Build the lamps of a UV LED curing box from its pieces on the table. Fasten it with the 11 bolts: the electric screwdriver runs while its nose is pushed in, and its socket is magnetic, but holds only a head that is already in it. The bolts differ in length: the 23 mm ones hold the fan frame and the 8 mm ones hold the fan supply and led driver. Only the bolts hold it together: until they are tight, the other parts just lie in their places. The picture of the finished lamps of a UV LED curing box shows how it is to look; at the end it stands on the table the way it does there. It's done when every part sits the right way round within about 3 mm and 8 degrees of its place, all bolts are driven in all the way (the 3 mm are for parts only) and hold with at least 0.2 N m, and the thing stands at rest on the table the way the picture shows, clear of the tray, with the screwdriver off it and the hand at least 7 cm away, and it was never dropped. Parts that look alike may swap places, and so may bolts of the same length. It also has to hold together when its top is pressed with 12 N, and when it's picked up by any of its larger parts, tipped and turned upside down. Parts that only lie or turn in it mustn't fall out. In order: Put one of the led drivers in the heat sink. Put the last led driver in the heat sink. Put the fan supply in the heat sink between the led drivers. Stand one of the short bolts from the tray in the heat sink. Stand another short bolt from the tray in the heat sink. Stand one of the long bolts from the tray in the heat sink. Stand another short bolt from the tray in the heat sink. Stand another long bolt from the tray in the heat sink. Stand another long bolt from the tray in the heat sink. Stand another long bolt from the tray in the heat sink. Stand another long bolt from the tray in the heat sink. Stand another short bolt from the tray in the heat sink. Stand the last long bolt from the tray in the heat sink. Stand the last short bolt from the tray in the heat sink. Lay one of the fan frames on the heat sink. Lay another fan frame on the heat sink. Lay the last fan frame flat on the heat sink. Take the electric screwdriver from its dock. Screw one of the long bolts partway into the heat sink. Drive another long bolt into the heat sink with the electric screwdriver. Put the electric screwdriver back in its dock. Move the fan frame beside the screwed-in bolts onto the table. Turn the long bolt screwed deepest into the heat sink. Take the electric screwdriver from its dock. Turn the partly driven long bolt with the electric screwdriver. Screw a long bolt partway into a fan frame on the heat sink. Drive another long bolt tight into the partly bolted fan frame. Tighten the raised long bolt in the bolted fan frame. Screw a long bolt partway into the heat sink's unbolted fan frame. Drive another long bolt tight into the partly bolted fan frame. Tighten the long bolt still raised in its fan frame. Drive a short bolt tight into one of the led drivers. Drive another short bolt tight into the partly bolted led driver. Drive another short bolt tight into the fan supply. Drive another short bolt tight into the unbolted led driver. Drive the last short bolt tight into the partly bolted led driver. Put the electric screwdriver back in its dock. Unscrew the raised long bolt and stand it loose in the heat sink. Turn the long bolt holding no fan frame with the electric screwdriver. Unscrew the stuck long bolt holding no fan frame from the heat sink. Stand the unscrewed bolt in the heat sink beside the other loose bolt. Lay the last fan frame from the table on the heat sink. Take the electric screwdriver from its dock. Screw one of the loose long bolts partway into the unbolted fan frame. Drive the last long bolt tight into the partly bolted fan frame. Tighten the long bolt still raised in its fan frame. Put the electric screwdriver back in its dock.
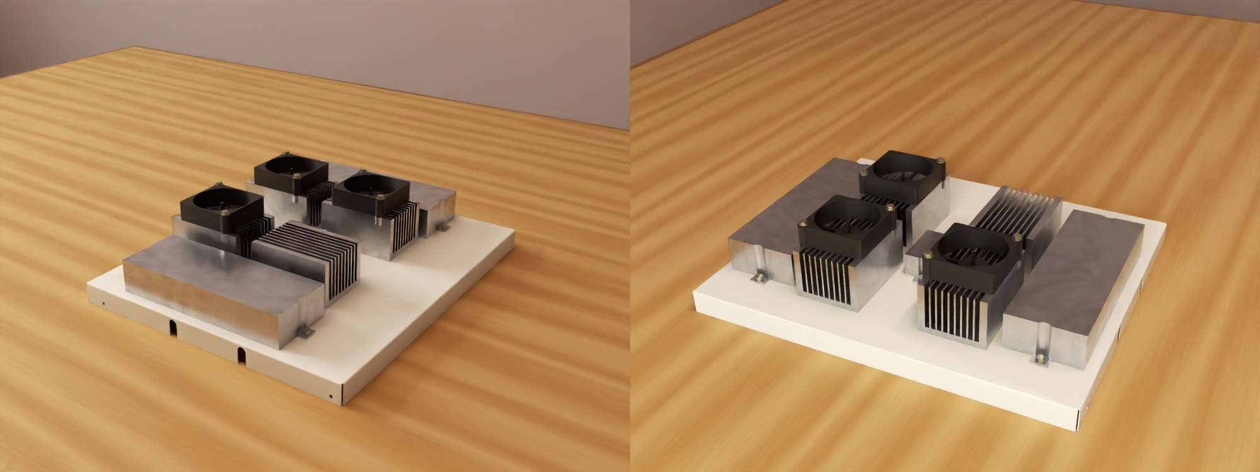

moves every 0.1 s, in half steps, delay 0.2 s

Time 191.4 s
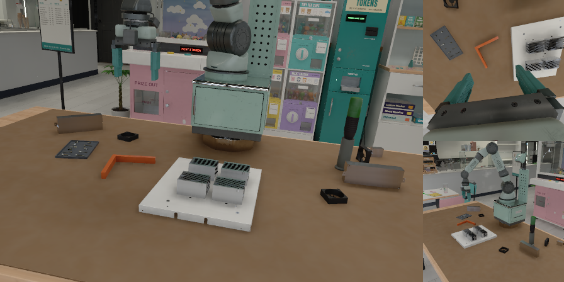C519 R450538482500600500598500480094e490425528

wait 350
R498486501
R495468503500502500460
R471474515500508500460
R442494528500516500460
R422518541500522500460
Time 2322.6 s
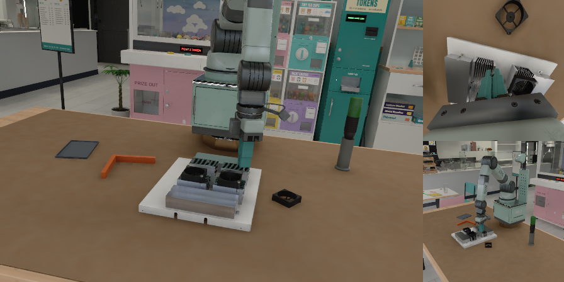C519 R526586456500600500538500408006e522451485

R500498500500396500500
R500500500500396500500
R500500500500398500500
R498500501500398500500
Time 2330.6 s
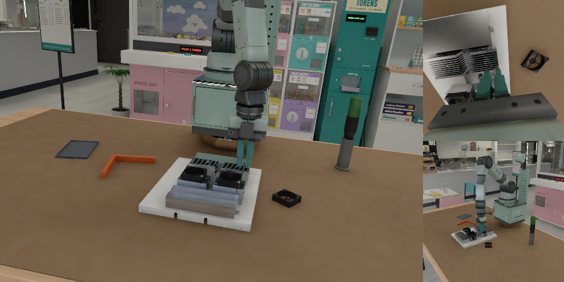C519 R526586456500600500594500465011e514451484

R500500500500604500500
R500500500500602500500
R503500501500602500500
R501500502500602500500
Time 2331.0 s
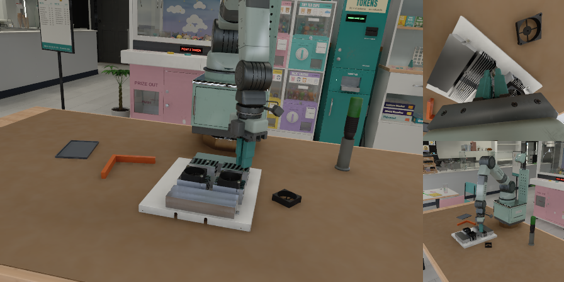C519 R526586456500600500545500411011e521451485

R500500500500602500500e521500503
R500500500500602500500
R500500500500604500500
R501500502500600500500
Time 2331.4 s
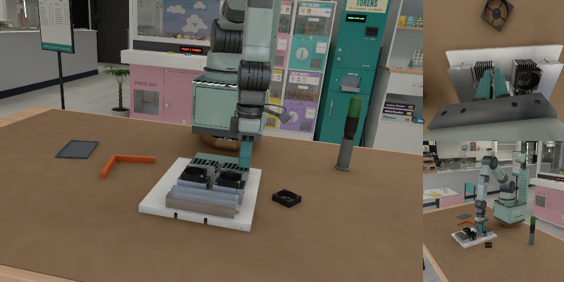C519 R526586456500600500473500404011e526451486

R500500500500592500500
R500500500500580500500
R500500500500570500500
R500502500500562500500
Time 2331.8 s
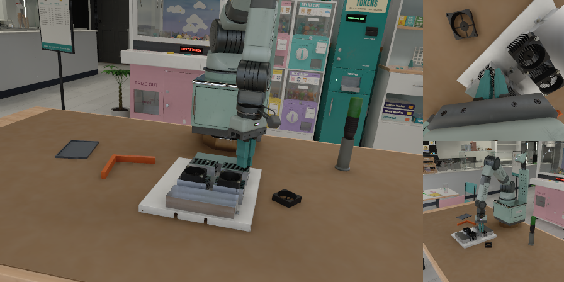C519 R526586456500600500420500440011e532451486

R499502498500544500500
hold
hold
hold
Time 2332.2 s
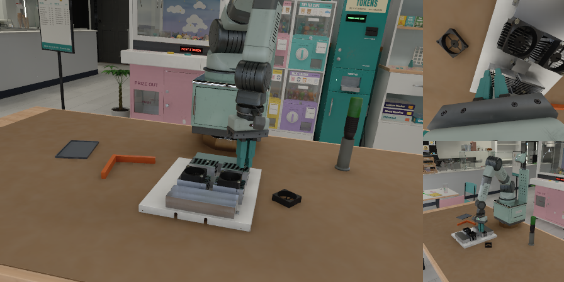C519 R526586456500600500405500468011e535452487

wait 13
R501498502
R499496503500500500489
hold
hold
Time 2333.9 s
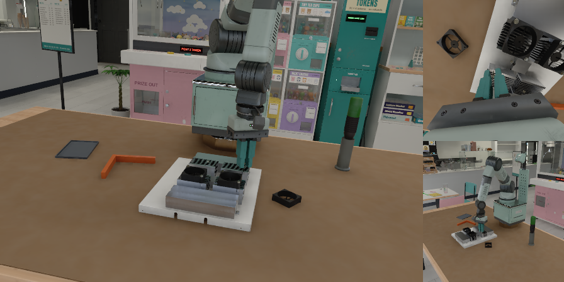C519 R526586457500600500405500468011e535452487

hold
hold
R500500500500490500500
R500500500498476501500
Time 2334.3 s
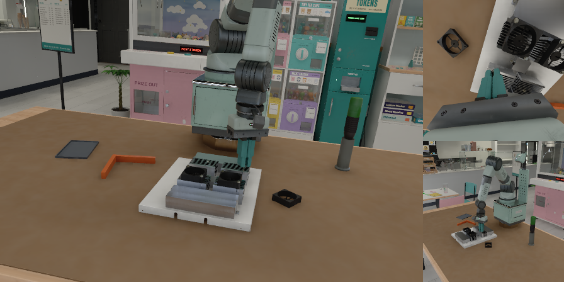C519 R526586457500600500405500468006e535451487

R500500500498456501500
R500500500500440500500
R500500500502422499500
R500500500500408500500
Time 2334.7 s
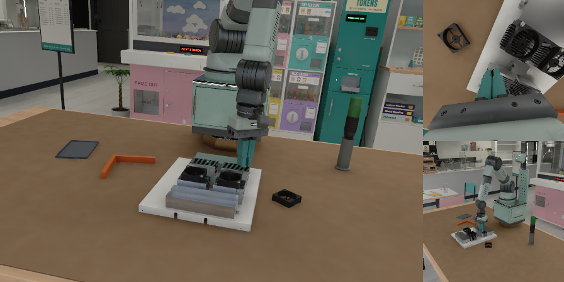C519 R526586457500600499415500447006e532451487

R500500500500400500500
R500500500500400500500e466498496
R500500500500396500500
R500500500500396500500
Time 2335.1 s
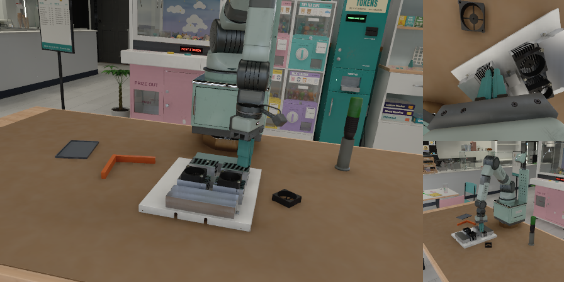C519 R526586457500600500465500406006e526450486

R501500502500398500500
R501500502500400500500
R501500502502396499500
R499498503503398501500
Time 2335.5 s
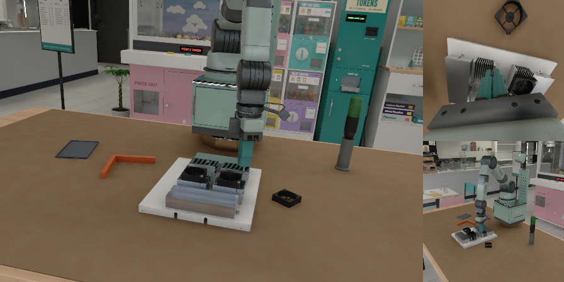C519 R526586457500600499538499407006e521450485

R499498503501398502500
R501498502500396500500e462504497
R498498501502396499500
R498498501503398501500
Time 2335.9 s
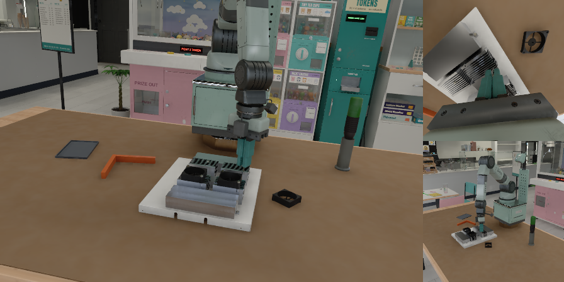C519 R526585456500600499590500457006e515451485

R498498501501398502500
R498498501501400502500
R497498502503400501500
R497498502503398501500
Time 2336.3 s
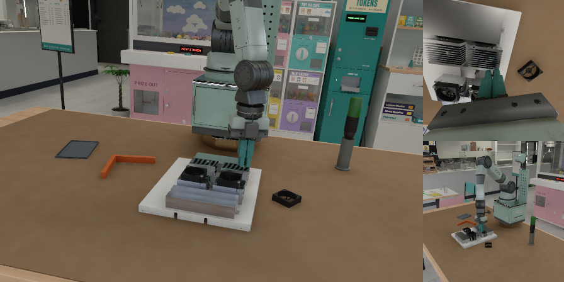C519 R526585456500600499596500529006e507452484

R497498502500398500500
R497498502501398502500
R497498502501400502500
R497498502501398502500e453518498
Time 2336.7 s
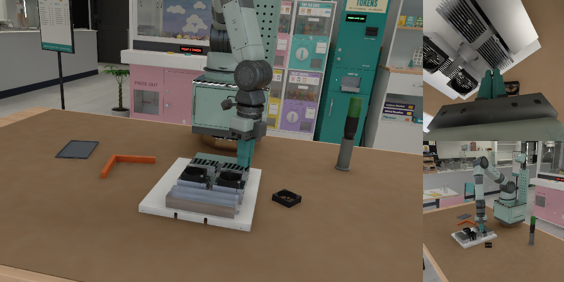C519 R526585456501600500551500586006e499454483

R497498502501398502500
R497500499501398502500
R497500499500398500500
R497500499500396500500
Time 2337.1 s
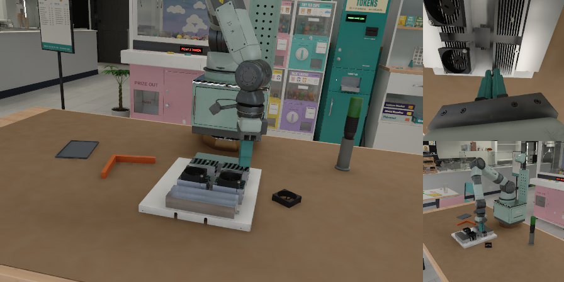C519 R526585457500600500480500598006e490458483

R497500499498398501500
R497500499498398501500
R497500499500398500500e467520501
R497500499500398500500
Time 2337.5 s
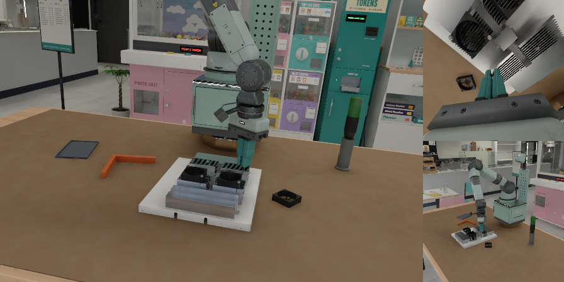C519 R526585457500600500419500559006e484462483

R498500501500408500500
R498500501500422500500
R498500501500432500500
R498500501501438502500e483514500
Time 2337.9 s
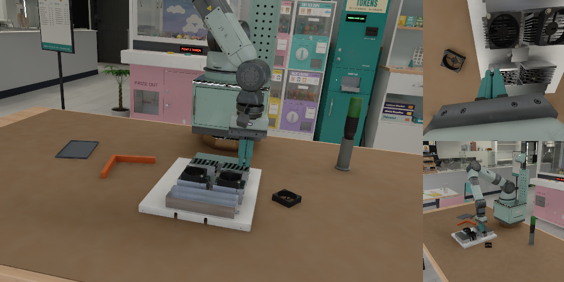C519 R526585457500600500400500495006e479465483

R498500501501458502500
hold
hold
hold
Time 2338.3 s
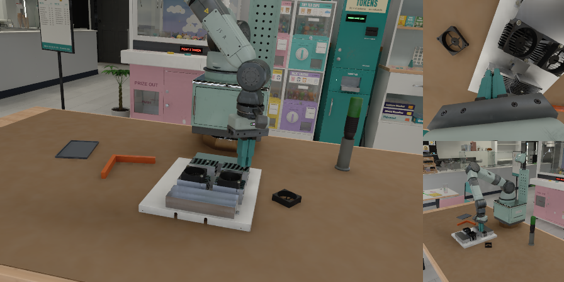C519 R526585457500600500409500459006e476467483

hold
hold
hold
hold
